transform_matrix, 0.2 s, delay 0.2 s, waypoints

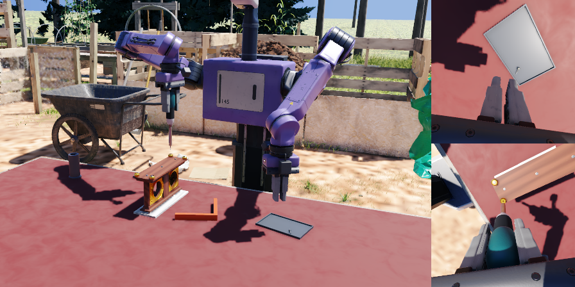R 416 -135 306, 0 0 -100, 98 -18 0, 35. L 534 311 114, 5 4 -100, -61 80 0, 11. Base. Camera 1642 650 593, -86 -43 -27, -45 89 2
right matrix: 0.180 0.984 0.000 0.416 0.984 -0.180 0.002 -0.135 0.001 0.000 -1.000 0.306; gripper: 0.035
left matrix: -0.794 -0.605 0.054 0.534 -0.604 0.796 0.039 0.311 -0.066 -0.001 -0.998 0.114; gripper: 0.011
base: 0.000 0.000 0.000

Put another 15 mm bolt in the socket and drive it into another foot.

right matrix: 0.180 0.984 0.001 0.416 0.984 -0.180 0.001 -0.136 0.001 0.001 -1.000 0.308; gripper: 0.025
left matrix: -0.786 -0.547 0.289 0.535 -0.513 0.837 0.192 0.347 -0.346 0.002 -0.938 0.075
